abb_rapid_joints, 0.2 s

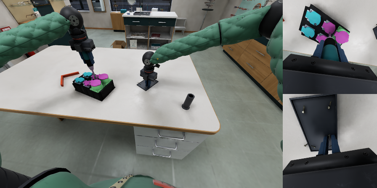R joints 109 19 -123 102 -76 60 104, 730 32 15, 0 0 -100, -49 -87 0, 11. L joints 85 67 -71 116 94 -104 49, 670 388 216, 1 0 -100, 0 -100 0, 36. Torso joints 524. Base. Camera 142 13 524, 69 8 -72, 12 -99 0
T_ROB_R: MoveAbsJ [109.1,18.6,-123.3,102.4,-76.4,60.5,104.5], vmax, fine, tool0;
T_ROB_R: g_MoveTo 11.2;
T_ROB_L: MoveAbsJ [85.3,66.8,-70.7,115.9,94.0,-104.0,48.9], vmax, fine, tool0;
T_ROB_L: g_MoveTo 35.6;
Set_torso [523.7];
Set_base [0.0,0.0,0.0];

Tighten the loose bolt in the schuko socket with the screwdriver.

T_ROB_R: MoveAbsJ [109.1,18.6,-123.3,102.3,-76.4,60.5,104.4], vmax, fine, tool0;
T_ROB_R: g_MoveTo 11.3;
T_ROB_L: MoveAbsJ [85.1,66.8,-70.8,115.8,94.0,-103.9,48.8], vmax, fine, tool0;
T_ROB_L: g_MoveTo 30.0;
